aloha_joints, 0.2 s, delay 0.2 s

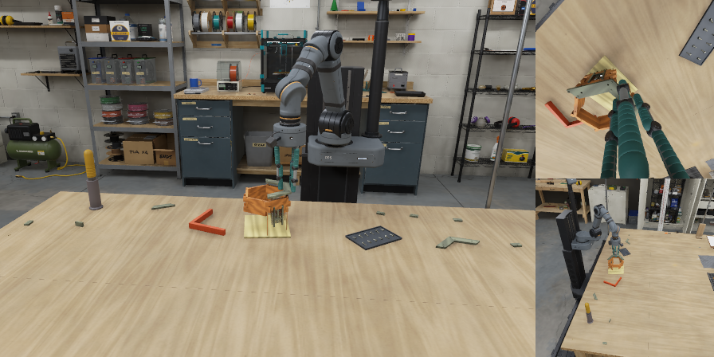R joints 3 30 13 119 -15 56 125, 465 -165 146, 0 0 -100, -13 99 0, 35. Torso joints 681. Base. Camera 1678 -116 595, -94 -9 -33, -10 100 0
[0.049, 0.518, 0.222, 2.082, -0.258, 0.982, 2.178, 0.27, 0.681, 0.000, 0.000, 0.000]

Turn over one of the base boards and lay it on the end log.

[0.042, 0.521, 0.230, 2.087, -0.258, 0.963, 2.191, 0.23, 0.681, 0.000, 0.000, 0.000]
